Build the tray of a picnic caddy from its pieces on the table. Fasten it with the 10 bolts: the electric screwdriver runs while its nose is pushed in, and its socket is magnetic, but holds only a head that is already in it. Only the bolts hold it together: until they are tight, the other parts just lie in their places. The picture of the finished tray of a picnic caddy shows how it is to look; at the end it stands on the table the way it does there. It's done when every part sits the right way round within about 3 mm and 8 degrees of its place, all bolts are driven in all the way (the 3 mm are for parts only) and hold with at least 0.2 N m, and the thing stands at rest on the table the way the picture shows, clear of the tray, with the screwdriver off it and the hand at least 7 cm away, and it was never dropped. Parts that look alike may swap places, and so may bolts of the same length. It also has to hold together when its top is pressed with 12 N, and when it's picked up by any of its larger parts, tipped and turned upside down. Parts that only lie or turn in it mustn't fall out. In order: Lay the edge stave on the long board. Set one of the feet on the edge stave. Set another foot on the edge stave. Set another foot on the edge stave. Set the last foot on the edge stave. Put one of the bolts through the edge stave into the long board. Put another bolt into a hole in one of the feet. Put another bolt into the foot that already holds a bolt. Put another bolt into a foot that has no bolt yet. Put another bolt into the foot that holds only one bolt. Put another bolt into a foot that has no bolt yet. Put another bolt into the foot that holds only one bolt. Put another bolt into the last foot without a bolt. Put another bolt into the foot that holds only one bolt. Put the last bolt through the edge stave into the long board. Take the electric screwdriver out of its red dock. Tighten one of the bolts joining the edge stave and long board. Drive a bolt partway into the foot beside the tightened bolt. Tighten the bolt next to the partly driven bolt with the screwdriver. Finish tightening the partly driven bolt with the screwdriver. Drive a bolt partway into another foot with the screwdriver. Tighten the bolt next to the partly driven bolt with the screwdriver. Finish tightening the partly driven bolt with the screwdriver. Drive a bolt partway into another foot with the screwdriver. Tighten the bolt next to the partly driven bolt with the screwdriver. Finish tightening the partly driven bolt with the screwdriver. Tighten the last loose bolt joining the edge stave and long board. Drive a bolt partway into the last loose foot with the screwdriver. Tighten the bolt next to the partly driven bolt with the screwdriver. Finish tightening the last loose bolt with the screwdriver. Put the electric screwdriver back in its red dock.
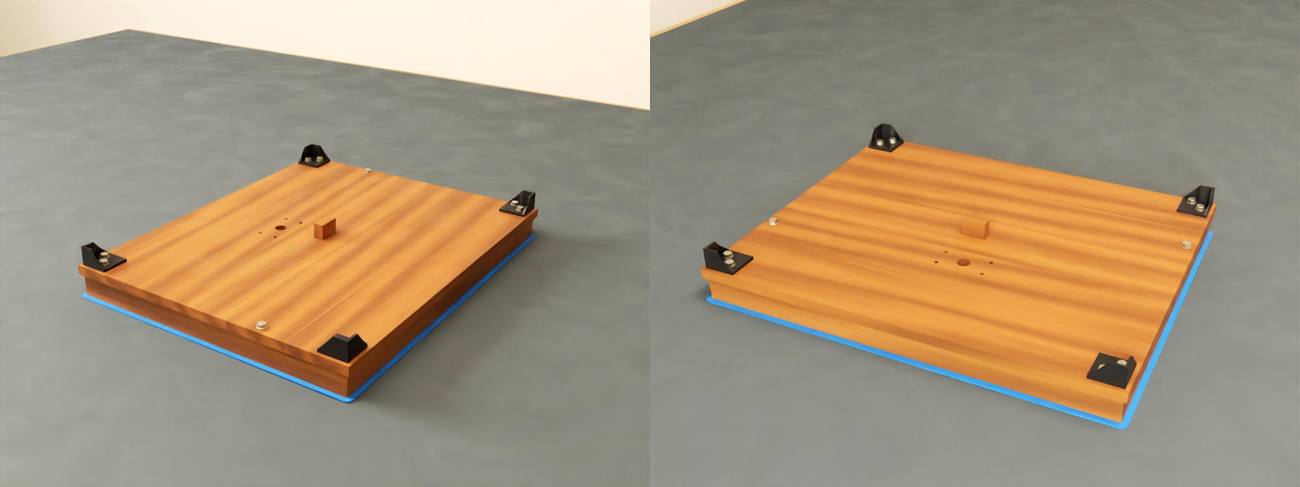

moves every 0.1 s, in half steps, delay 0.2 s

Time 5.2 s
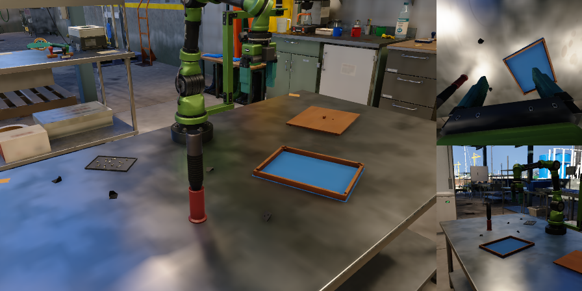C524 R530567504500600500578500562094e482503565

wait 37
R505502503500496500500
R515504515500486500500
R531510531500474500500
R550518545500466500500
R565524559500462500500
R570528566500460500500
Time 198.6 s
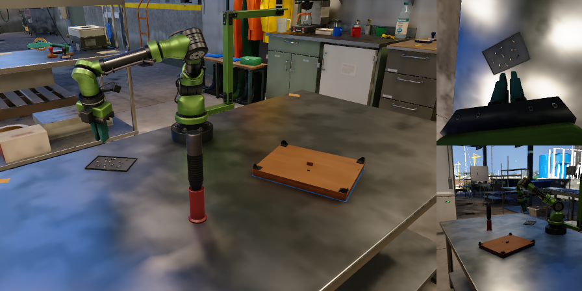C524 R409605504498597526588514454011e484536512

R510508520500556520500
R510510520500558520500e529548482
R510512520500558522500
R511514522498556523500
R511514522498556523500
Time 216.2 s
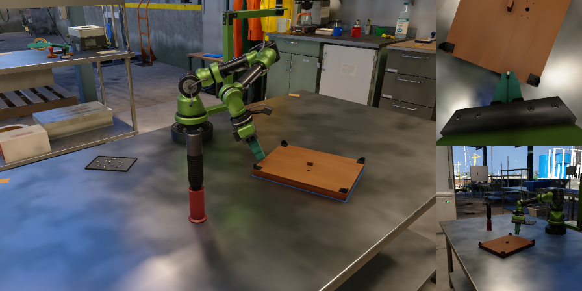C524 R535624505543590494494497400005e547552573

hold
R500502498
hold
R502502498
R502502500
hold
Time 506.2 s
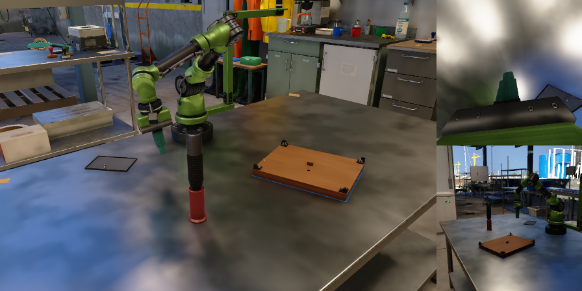C524 R451612496513599503407513466000e507528527

R409510544500540512500
R419516543498542511500
R432522538498542511500e474536460
R452530526500534510500
R476536513499522506500
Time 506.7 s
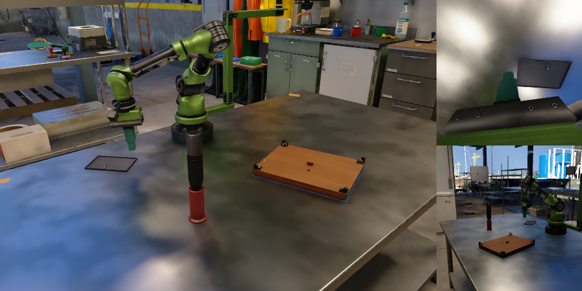C524 R427616508504600499400504504000e497534516

R493530505498510502500
R498516502
R500506500
hold
hold
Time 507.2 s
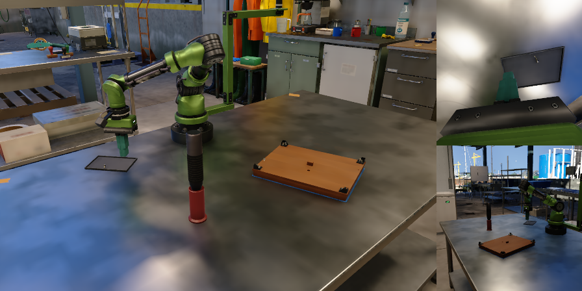C524 R422622511501600498402501518000e495539512

hold
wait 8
R500504500
R498522500502500502500
R498538502
R500536502
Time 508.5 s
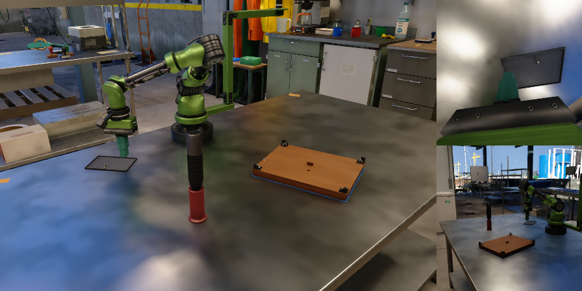C524 R422624511500600499402501518000e495539512

R500528500
R500518500
R500510500
R500506500
R500504500
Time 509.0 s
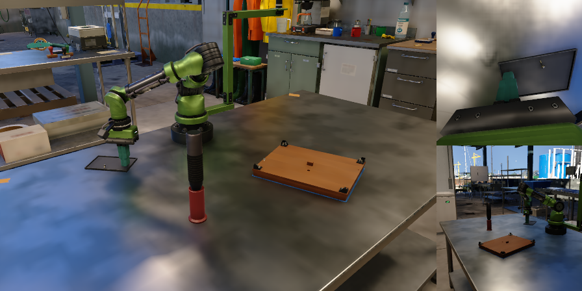C524 R422632511500600500402500518000e494544509

R500504500
R502504500
R504502497
R506500497
R509500494
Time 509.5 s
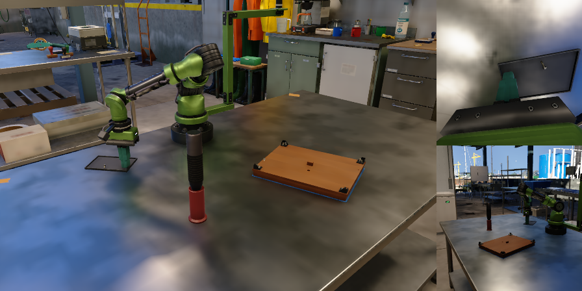C524 R422633511500600499402500518000e494545508

R513500493
R518500488
R524500485
R529502482
R533502481
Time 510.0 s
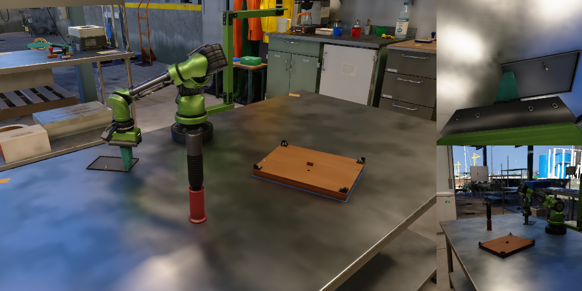C524 R425632509499600500402499518000e497545509

R535502479
R538502476
R542502475
R542500475
R542502473
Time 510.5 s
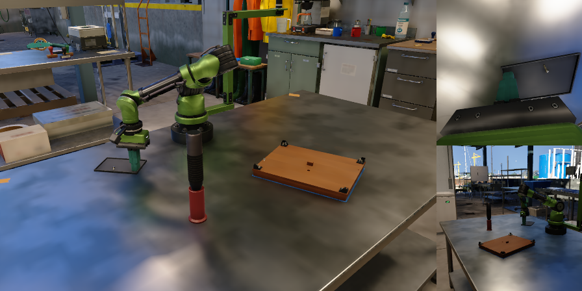C524 R434632504498600500402498518000e507547513

R543500471
R544500473500500498500
R544500473
R546500473
R546500473
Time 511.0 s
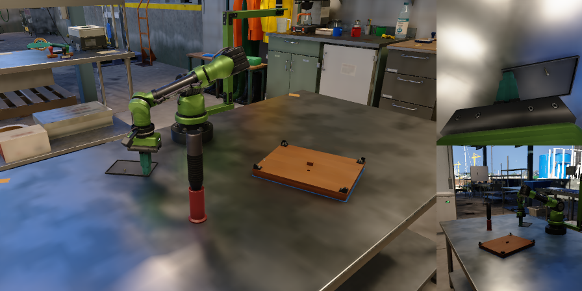C524 R444633497498600500402498518000e515548517

R544500473
R542500473
R538500474e523512512
R538500476
R538500476
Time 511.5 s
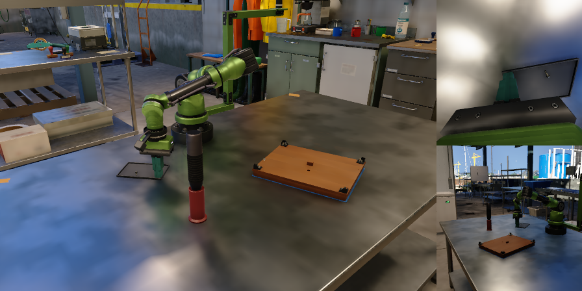C524 R454632491498600501402498518000e522551521

R536500477
R531500480
R529500482
R526500485
R522500488
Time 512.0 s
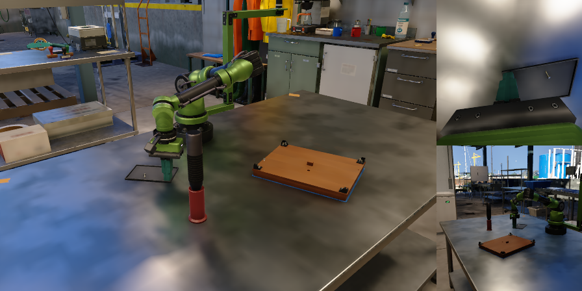C524 R462632486498600500402498518000e526553524

R516500489
R511498492
R504496497
R500492500
R498484500
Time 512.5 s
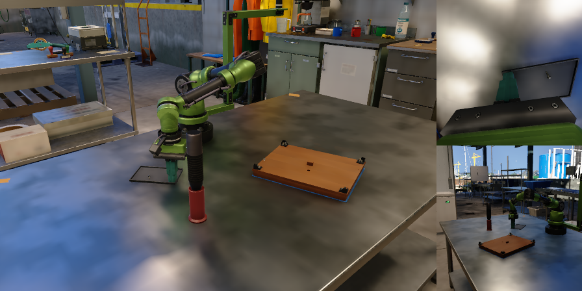C524 R464632484499600500402499518000e527553525

R496476503
R498468500
R498466500
R500478500
hold
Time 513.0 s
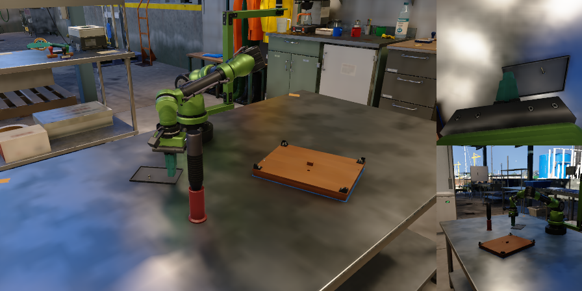C524 R464626485499600499402500518000e527550526

hold
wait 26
R500484500
R500464500500502500500
R492448512500512500500
R480438531500524500500
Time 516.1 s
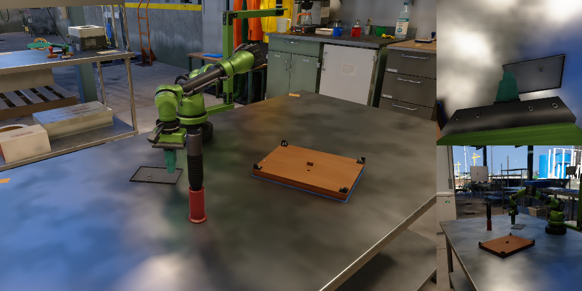C524 R464622485499600500402500518000e526546528

R472446544500532500500
R471462549502534500514
R472478544502530500511
R478490535500524500500
R488496521500516500500
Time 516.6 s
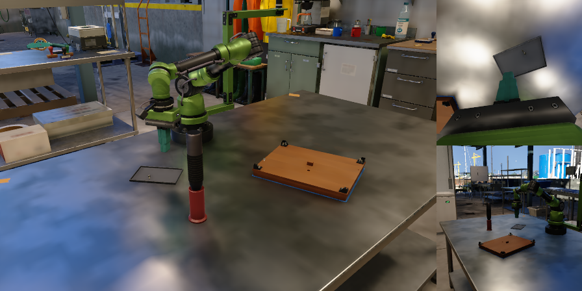C524 R458609495500600500409500542000e525539532

R494500509500510500500
hold
hold
hold
hold
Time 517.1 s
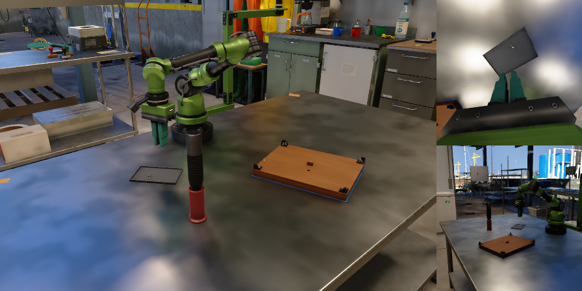C524 R455608499500600499415500552011e525539532

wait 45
R500488500500498500500
R500468500498494498500
R493466497491482498500
R482482493481462498500
R476504491475450499500
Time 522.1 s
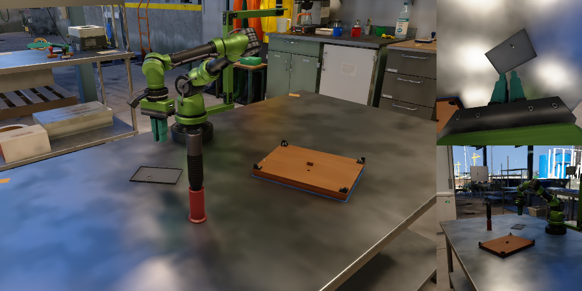C524 R455603498501600496411502546011e523535534

R472520491474448501500
R470530492474450505500
R472536491475452507500e452470493
R476540492477456507500
R481542496479462506500
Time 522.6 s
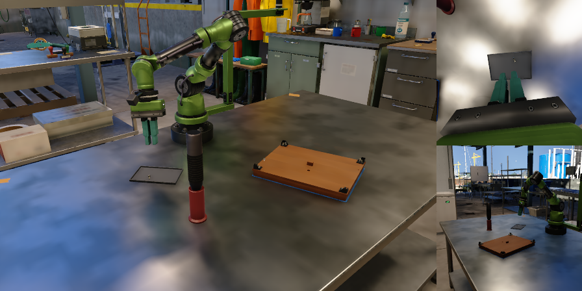C524 R448608496505597476400506503011e514525536

R487542498483472505500
R494542499491484504500
R498532498496494503500
R498516500
R500506500
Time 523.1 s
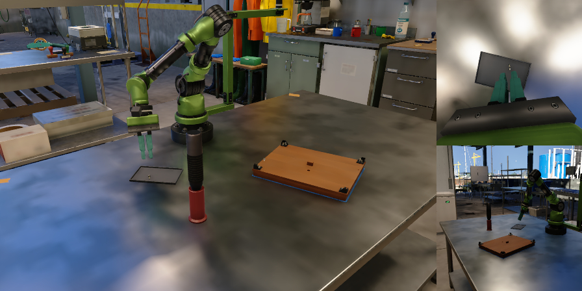C524 R444620495509593464403500476011e500521531

hold
hold
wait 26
R502508491
R506520476498498500500
R506530470
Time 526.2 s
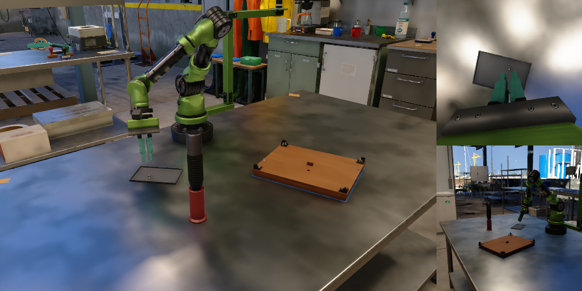C524 R444621495509593464403500476011e501522530

R505538475500498500500
R503536483500498500500
R503526493
R502514498
R500508500
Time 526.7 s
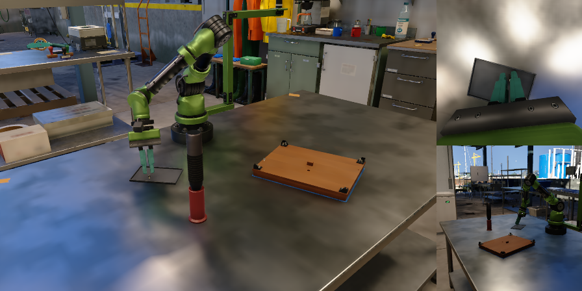C524 R445629489509593464403500475011e500528523

hold
R500504500
R500502500500498500489
hold
R500500500
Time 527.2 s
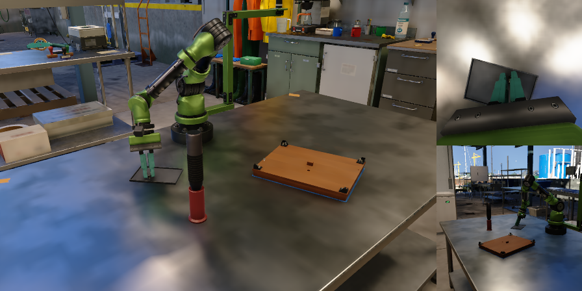C524 R446631489509593464403500475011e500530521

hold
hold
hold
hold
hold
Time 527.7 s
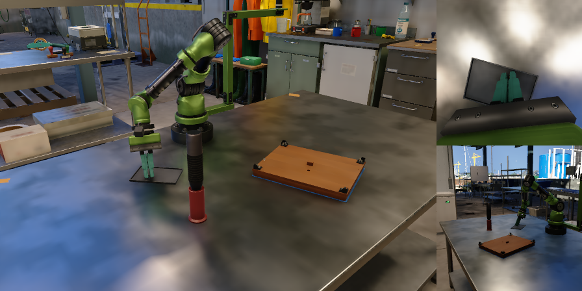C524 R446631489510593464404500474006e500530521

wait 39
R504484501500498500500
R512462500500494500500
R544456495500484500500
R580464494500474500500
R601474494500470500500e551480563
R607480493500470500500
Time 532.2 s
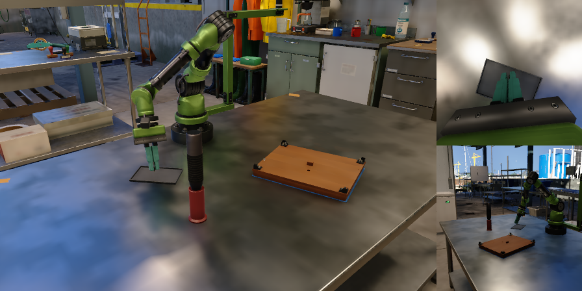C524 R453624488512593465406499465006e502525528

R607486495502472500500
R608490499502472498500
R608492501500472498500
R610492501500474498500
R611492503500474498500
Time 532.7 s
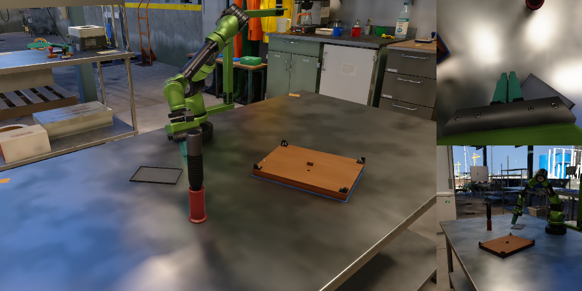C524 R482619487522593470419500441006e515521545

R609494505500474500500
R609496507500474500500
R610496511500472498500
R611498513500472498500e525512534
R609502513500472500500
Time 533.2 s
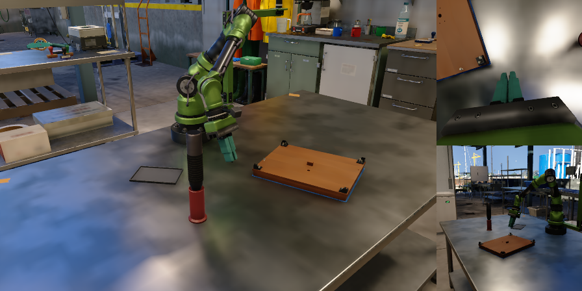C524 R516618489529593477439500421006e524521561

R601508515502472500500
R591512515502472498500
R563524510500478498500
R532534506500486498500
R511526502
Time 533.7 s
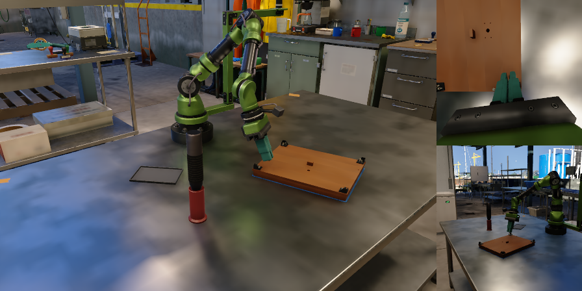C524 R540620492534593485459501409006e529525566

R502512500
R500506500
R498506500
hold
R500502500
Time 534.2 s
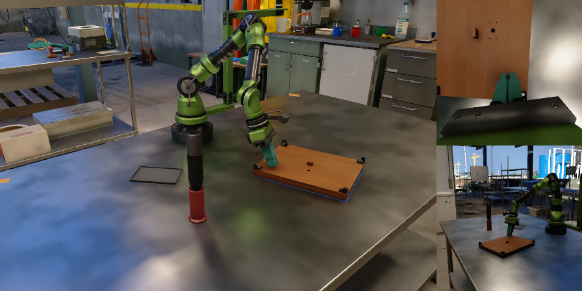C524 R543625492535593487463501407006e532528563

R500502500
hold
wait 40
R500502500500500500514
R500502500500500500505
hold
